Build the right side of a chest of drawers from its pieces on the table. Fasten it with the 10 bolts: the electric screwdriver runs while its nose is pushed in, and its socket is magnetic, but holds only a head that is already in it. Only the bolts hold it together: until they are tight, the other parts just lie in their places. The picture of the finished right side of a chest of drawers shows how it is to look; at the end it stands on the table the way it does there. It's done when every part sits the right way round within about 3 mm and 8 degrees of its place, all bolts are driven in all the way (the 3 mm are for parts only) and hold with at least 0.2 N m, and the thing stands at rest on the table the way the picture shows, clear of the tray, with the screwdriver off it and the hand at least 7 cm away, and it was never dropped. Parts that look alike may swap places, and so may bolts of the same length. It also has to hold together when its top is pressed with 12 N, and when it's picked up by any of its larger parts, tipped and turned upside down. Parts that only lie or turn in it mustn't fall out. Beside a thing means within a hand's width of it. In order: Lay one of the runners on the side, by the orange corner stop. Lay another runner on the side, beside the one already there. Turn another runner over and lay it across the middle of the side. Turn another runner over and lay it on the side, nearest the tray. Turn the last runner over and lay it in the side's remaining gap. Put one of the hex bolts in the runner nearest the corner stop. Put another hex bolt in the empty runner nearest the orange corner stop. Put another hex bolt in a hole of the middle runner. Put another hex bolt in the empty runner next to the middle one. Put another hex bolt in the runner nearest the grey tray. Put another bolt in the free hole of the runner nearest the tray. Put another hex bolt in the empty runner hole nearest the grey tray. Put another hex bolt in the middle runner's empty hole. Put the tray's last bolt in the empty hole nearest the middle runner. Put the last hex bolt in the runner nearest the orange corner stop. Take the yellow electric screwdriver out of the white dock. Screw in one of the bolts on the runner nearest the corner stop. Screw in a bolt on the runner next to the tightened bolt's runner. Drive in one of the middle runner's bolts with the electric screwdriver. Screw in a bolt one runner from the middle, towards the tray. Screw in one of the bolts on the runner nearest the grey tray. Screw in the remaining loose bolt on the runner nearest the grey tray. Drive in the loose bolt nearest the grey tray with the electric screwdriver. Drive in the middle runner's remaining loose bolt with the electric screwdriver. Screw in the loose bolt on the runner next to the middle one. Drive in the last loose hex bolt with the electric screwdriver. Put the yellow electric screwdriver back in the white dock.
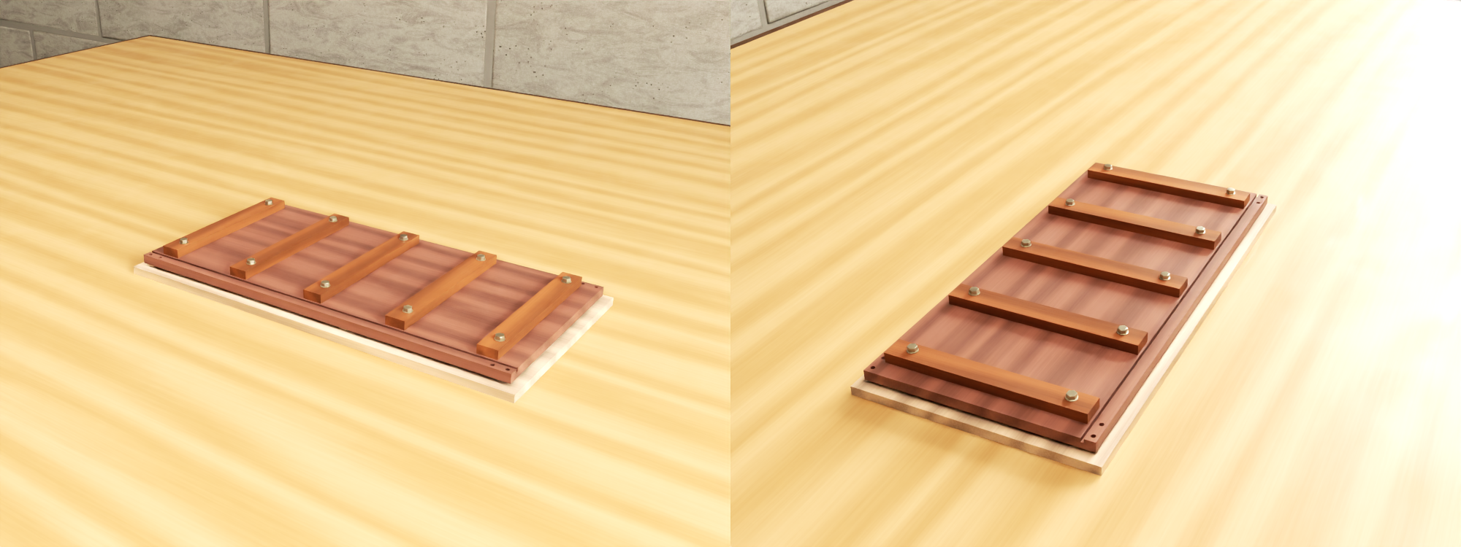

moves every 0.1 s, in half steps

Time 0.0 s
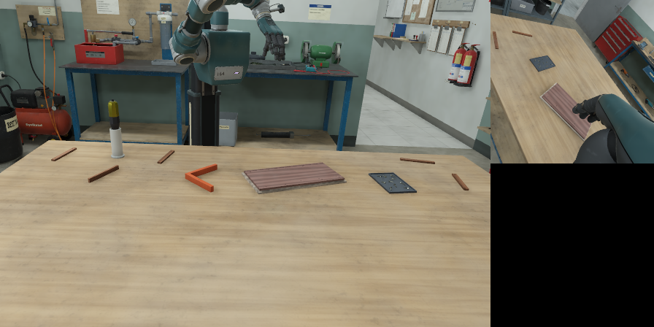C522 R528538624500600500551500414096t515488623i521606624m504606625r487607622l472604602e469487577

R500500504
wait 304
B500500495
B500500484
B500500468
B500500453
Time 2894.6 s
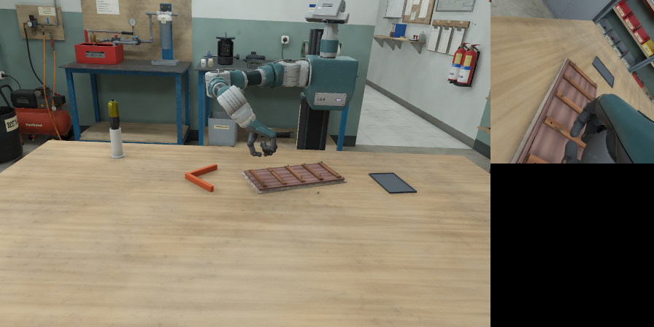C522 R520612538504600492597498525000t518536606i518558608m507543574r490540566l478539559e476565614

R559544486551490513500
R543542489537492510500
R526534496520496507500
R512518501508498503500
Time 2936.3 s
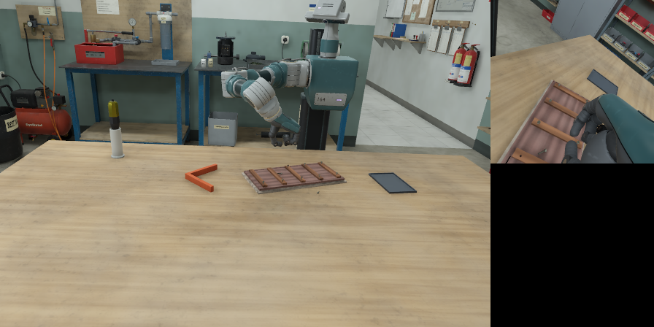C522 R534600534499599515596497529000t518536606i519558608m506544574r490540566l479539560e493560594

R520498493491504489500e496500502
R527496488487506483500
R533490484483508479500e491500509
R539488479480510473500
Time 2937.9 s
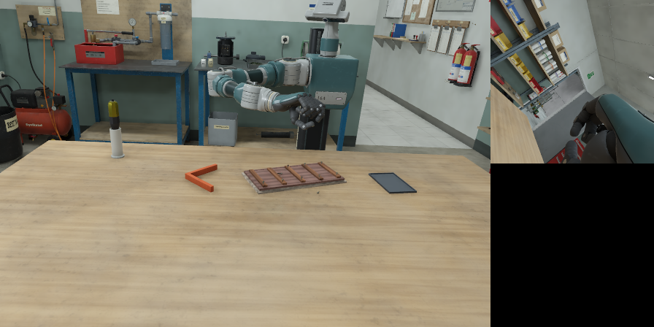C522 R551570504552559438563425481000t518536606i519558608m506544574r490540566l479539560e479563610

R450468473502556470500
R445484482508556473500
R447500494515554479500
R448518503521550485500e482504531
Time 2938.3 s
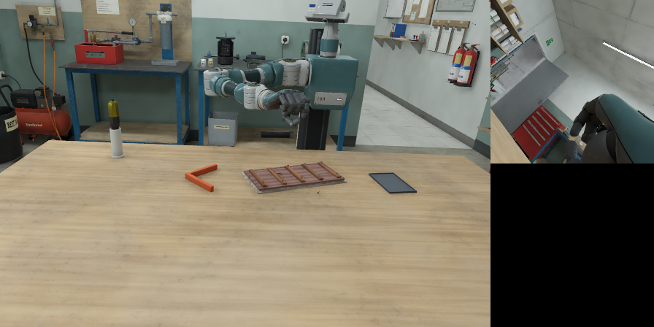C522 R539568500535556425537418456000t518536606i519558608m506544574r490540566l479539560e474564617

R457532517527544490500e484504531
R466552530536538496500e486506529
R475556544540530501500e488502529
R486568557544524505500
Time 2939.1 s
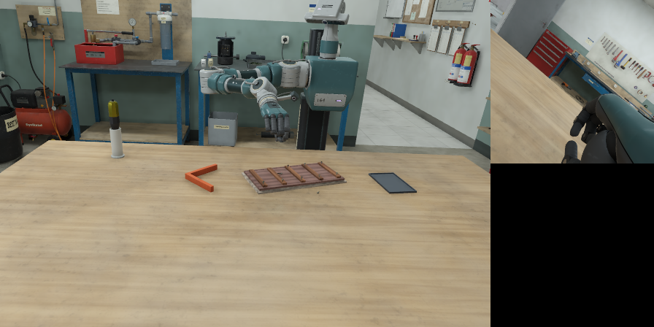C522 R531593522510590458520457412000t518536606i519558608m506544574r490540566l479539560e469565628

R511546569535496510500
R508536562531494508500e495502512
R507526550524494506500
R507518538518496505500
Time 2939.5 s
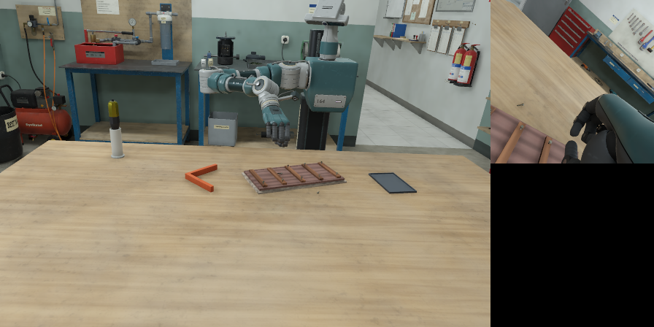C522 R532600533506597475524475406000t518536606i519558608m506544574r490540566l479539560e468565630

R506508524510498503500
hold
hold
hold
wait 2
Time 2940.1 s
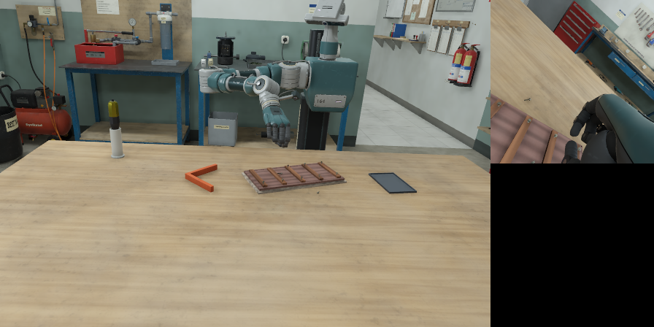C522 R532601536505598480525479406000t518536606i519558608m506544574r490540566l479539560e468565630

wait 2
R502504502
R502522502
R502542502
R502550502
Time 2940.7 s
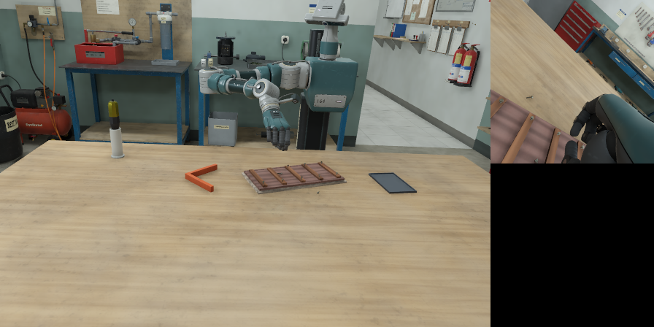C522 R532604536505598480525479405000t518536606i519558608m506544574r490540566l479539560e468566631

R502544502
R502526502
hold
hold
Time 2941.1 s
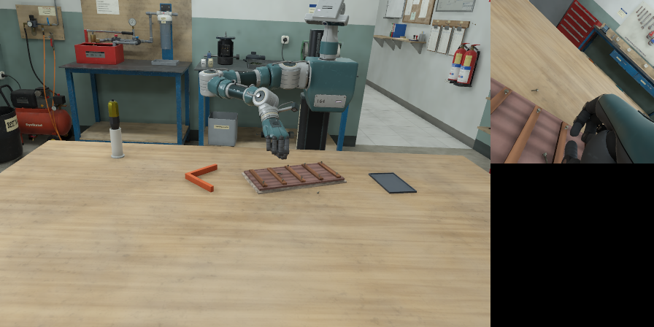C522 R532612536505598480525479406000t518536606i519558608m506544574r490540566l479539560e468568631

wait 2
Ri499499501
Rt500502496i499496506
Rt501506490i498496514
Rt502508480i499492515
Rt503506482i500491509l499500500
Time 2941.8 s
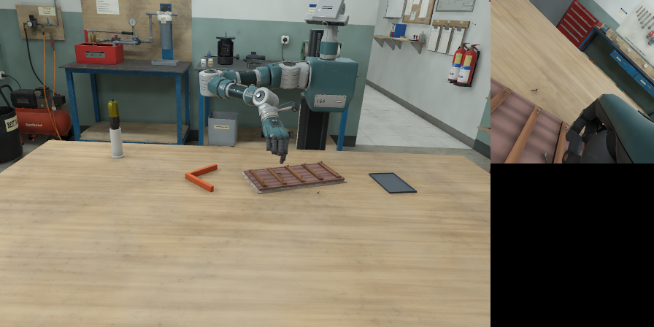C522 R532611536505598480525479406000t519543592i517554625m506544574r490540566l479539560e468568631

Rt502503486
Rt501501492
hold
Rt500500497
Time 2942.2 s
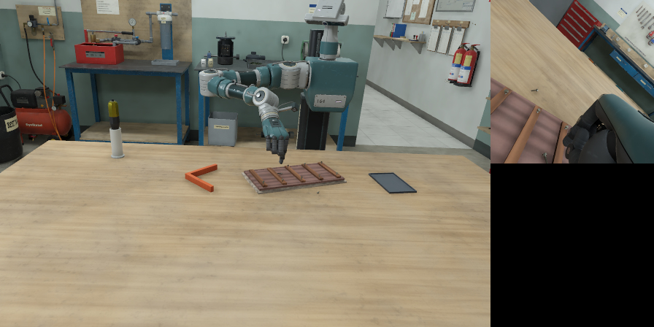C522 R532611536505598480525479406000t521545581i517548624m506544574r490540566l478539560e468568631

hold
R502508502
R500522502
R500532500
R502532500
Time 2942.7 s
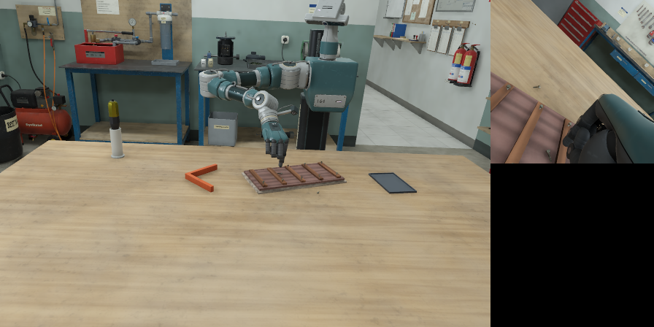C522 R532615536505598480525479405000t521545580i517548624m506544574r490540566l478539560e468569631

R504522500
hold
hold
hold
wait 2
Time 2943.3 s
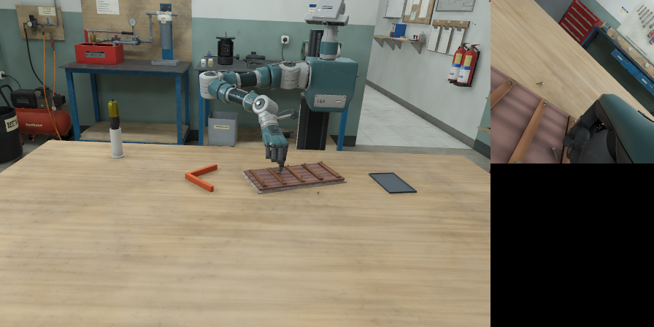C522 R532618535505598480525479406000t521545580i517548624m506544574r490540566l478539560e469570630

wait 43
R502504502
R504510502
R504514502
R504514502
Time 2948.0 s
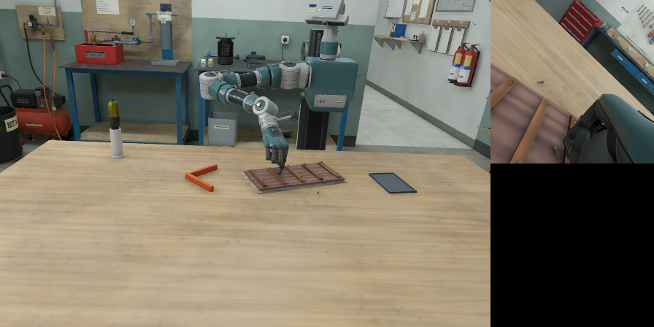C522 R533620535505598480525479406000t521545580i517548624m506544574r490540566l478539560e469570630

R502512502
R502508502
R502506504
R500504506
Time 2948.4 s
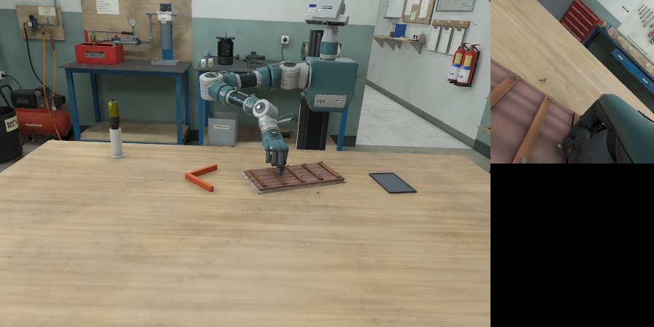C522 R533622535505598480525479406000t521545580i517548624m506544574r490540566l478539560e469571630

R503502508
R503500510
R507500510i500498499
R507498508
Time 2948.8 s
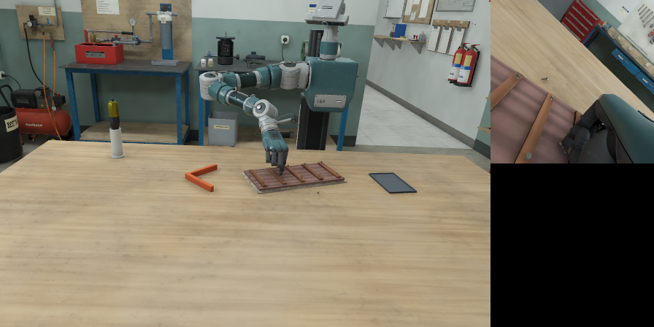C522 R533622537505598480525479406000t521545580i517547624m506544574r490540566l478539560e469571631

R507498508i500501500
R507498510i500500501
R505498510i500499500
R505498510i500499500
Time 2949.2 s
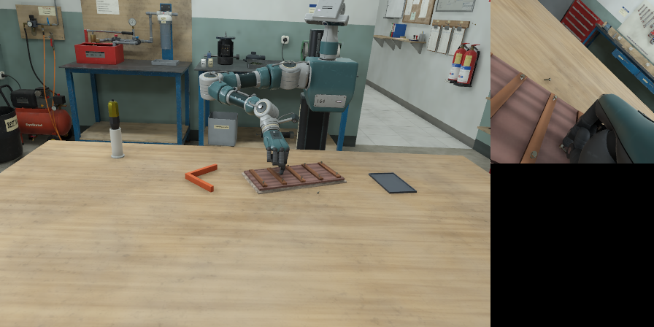C522 R534622538505598480525479406000t521545580i517548624m506544574r490540566l478539560e468571631

R505498508i500501500
R505498508
R503498508
R503498508i500502501
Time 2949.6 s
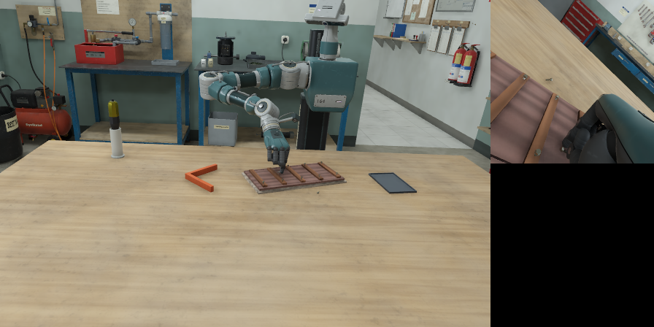C522 R534622539505598480525479405000t521544580i518546624m506544574r490540566l478539560e468570632

R503498508
Ri499503501
hold
hold
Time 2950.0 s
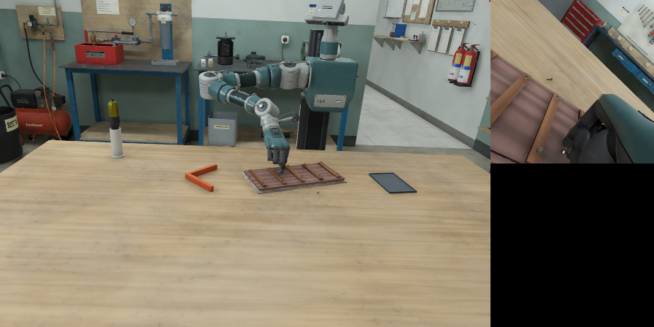C522 R534622540505598480525479406000t521544580i517547624m506544574r490540566l478539560e468570633

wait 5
R502496500
R502490500
R500482498
R494474498
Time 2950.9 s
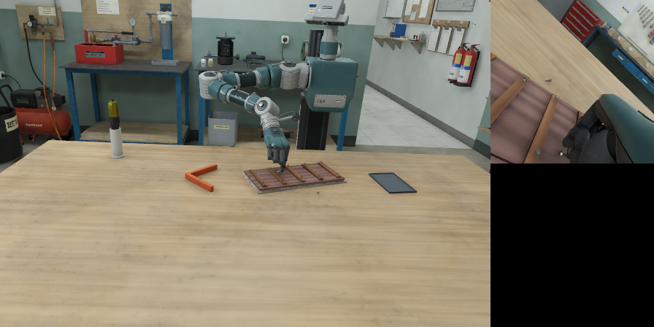C522 R534620540505598480525479406000t521544580i517547624m506544574r490540566l478539560e468570632

R488468497
R484466497
R488474499
R494486500
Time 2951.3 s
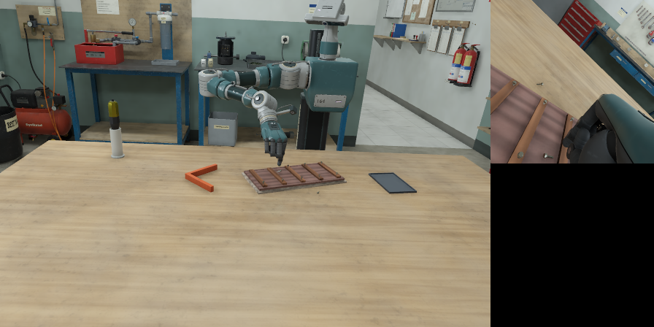C522 R531615539505598480525479406000t521544580i517547624m506544574r490540566l478539560e467568634

hold
hold
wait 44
Rt500500507i499508503
Rt499494526i498521504
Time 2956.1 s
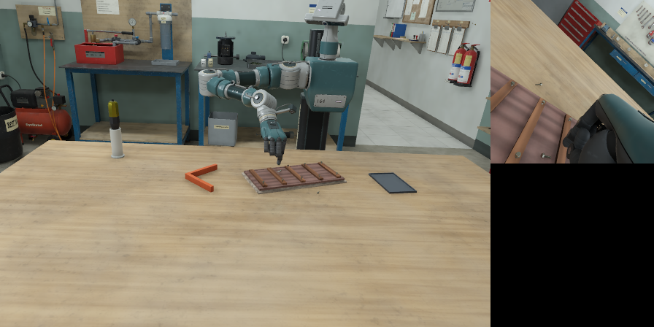C522 R531614539505598480525479406000t521545581i517548625m506544574r490540566l478539560e467568634

Rt496471542i497541503
Rt495449536i499549498l501500500
Rt496453519i499535497
Rt498469503i500520496
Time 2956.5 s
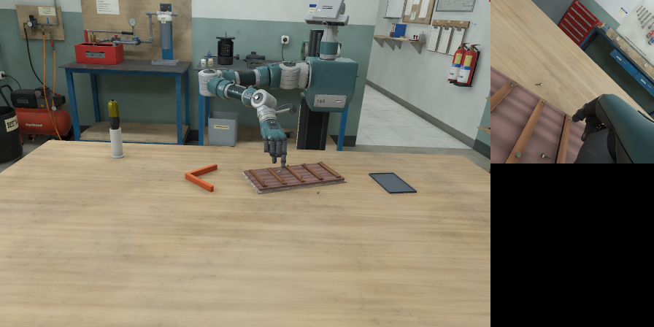C522 R531614539505598480525479406044t516510625i515593627m506544574r490540566l478539560e467568634

Rt499487498i500508498
Rt500494499
Rt500497499
hold
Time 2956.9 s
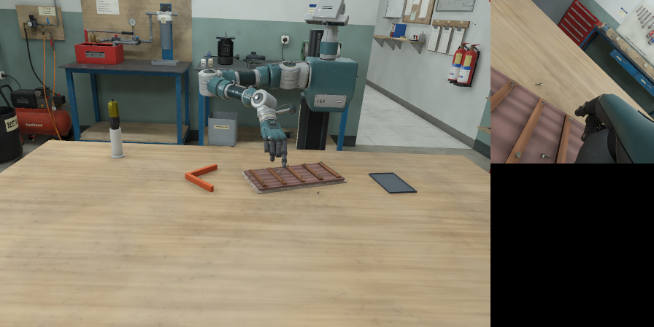C522 R531614539505598480525479406071t515489623i515604624m506544574r490540566l478539560e467568634

Rt500508501i500495501
Rt500514501i500490501
Rt500515499i500488500
Rt500512494
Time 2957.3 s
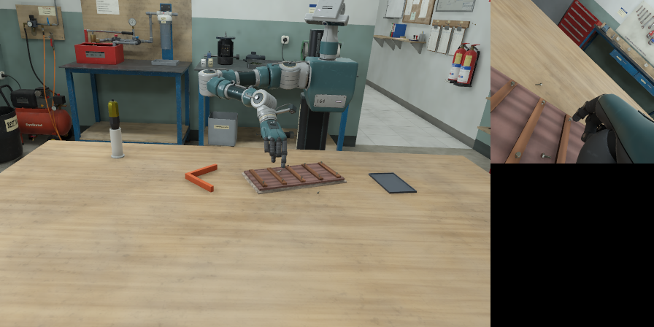C522 R531614539505598480525479406053t515501624i515593626m506544574r490540566l478539560e467568634

Rt500512487i500491491
Rt501511485i501488484
Rt501510488i501489484
Rt501512494i501491490
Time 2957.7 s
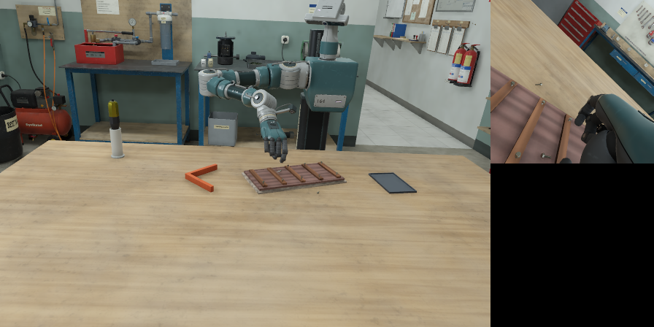C522 R531614539505598480525479406031t516515609i516579611m506544574r490540566l478539560e467568634

Rt501512497i501490496
Rt501513499i501490499
Rt501507499i502488500
Ri501488501
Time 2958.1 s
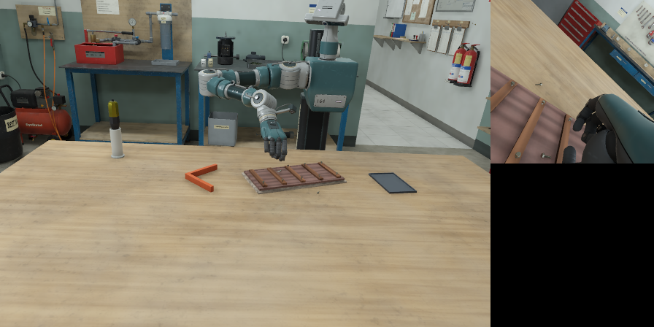C522 R531614539505598480525479406010t517530606i518566608m506544574r490540566l478539560e467568634

Rt500501500i501493500
Rt500504500i500494500
Ri500498499
Rt500501498i501493497m500500499r500500499l500500499
